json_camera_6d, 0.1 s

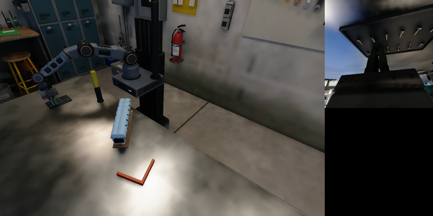R -747 -33 1144, 22 89 40, 69 -44 58, 6. Base. Camera 1476, 2 -79 -62
{"arm": {"position": [-0.747, -0.033, 1.144], "rotation": [-0.688, -0.151, 0.710, 0.691, -0.436, 0.577], "gripper": 0.006}, "base": [0.000, 0.000, 0.000]}

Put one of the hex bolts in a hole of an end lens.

{"arm": {"position": [-0.746, -0.034, 1.142], "rotation": [-0.688, -0.149, 0.711, 0.691, -0.436, 0.577], "gripper": 0.000}, "base": [0.000, 0.000, 0.000]}
